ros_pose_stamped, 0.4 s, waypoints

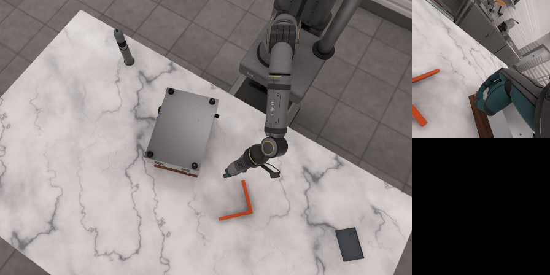R 590 116 948, 1 -9 -100, 80 -60 6, 0, tips 14 34 90, 16 45 91, 5 37 54. Base. Camera 846 171 2072, -27 -17 -95, -54 84 0
pose: {position: {x: 0.5895, y: 0.1163, z: 0.9480}, orientation: {x: 0.894, y: 0.446, z: -0.014, w: 0.042}}
gripper: {position: 0.0000}
thumb: {thumb_x: 0.0145, thumb_y: 0.0343, thumb_z: 0.0901}
index: {index_x: 0.0157, index_y: 0.0450, index_z: 0.0913}
middle: {middle_x: 0.0055, middle_y: 0.0374, middle_z: 0.0538}
base: {forward: 0.0000, left: 0.0000, turn_left: 0.000}

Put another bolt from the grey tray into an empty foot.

pose: {position: {x: 0.6140, y: 0.0208, z: 0.9584}, orientation: {x: 0.885, y: 0.463, z: -0.030, w: 0.040}}
gripper: {position: 0.0004}
thumb: {thumb_x: 0.0142, thumb_y: 0.0362, thumb_z: 0.0891}
index: {index_x: 0.0166, index_y: 0.0422, index_z: 0.0900}
middle: {middle_x: 0.0055, middle_y: 0.0369, middle_z: 0.0545}
base: {forward: 0.0000, left: -0.0001, turn_left: 0.000}
